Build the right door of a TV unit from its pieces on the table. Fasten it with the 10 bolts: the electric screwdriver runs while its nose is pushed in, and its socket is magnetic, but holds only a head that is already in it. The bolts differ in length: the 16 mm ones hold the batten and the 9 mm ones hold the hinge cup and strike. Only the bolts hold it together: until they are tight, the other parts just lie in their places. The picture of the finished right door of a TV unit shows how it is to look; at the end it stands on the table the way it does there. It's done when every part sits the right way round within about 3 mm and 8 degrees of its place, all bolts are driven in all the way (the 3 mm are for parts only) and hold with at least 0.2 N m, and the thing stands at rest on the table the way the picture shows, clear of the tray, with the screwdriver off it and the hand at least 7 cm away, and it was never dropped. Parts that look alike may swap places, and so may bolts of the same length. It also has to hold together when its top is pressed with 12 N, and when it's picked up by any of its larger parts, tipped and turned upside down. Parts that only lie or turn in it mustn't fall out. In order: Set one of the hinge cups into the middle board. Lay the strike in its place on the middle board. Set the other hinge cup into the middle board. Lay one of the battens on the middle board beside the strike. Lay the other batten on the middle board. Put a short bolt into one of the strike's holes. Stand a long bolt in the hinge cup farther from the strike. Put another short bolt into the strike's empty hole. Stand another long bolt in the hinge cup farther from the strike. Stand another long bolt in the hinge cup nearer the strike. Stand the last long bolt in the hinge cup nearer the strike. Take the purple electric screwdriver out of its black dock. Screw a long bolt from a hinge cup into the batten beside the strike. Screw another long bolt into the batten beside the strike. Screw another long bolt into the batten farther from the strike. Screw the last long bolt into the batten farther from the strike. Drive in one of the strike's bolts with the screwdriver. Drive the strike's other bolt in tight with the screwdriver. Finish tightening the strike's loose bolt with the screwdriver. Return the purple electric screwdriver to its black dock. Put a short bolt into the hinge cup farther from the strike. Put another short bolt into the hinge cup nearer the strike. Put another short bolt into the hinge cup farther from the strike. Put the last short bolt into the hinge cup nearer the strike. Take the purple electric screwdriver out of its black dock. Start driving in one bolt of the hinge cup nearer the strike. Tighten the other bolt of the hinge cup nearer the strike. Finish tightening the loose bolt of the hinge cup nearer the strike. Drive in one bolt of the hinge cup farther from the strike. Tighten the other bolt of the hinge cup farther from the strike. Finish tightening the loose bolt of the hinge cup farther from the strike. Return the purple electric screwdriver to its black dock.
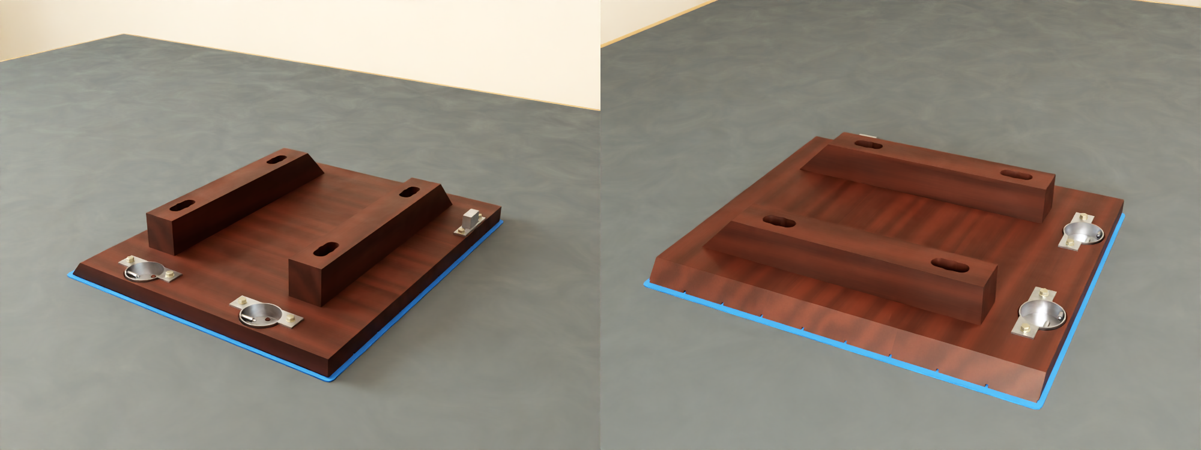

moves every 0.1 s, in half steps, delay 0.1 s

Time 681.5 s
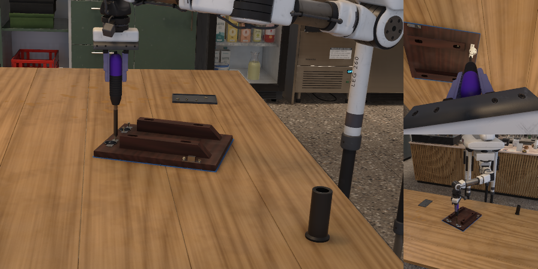C519 R450608663501600501402501479031e529550620

R500502500
hold
hold
hold
hold
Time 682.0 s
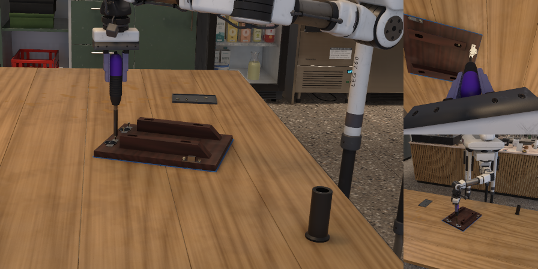C519 R450608663500600501403501475031e529550620

hold
hold
R500500500500496500500
R500498502500490500500
R500498500500486500500
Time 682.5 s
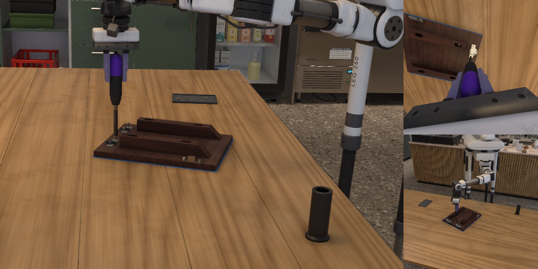C519 R450608663500600501404501473031e529550620

R500498500500482500500
R500498500500474500500
R500498500500466500500
R500498500500460500500
R500500500500454500500
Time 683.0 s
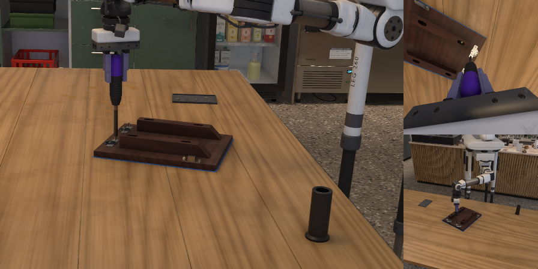C519 R450608663501600501413501451031e529549620

R500502502500450500500
R502500502500448500500
R502500500500464500500
hold
hold
